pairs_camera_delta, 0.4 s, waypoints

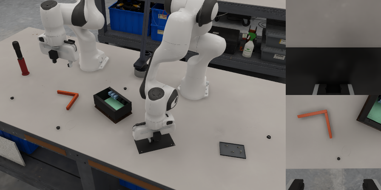R -392 -158 1223, 0 79 62, 91 25 -32, 80. L 53 211 1212, -1 78 63, 96 -18 23, 17. Camera 1697, 1 -78 -63

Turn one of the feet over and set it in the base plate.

R: position x=-47 y=+4 z=+16 rotation rx=+4.0 ry=-6.4 rz=-2.4 grip=-14 | L: position x=-8 y=-40 z=-23 rotation rx=-0.2 ry=+2.0 rz=+1.7 grip=-17
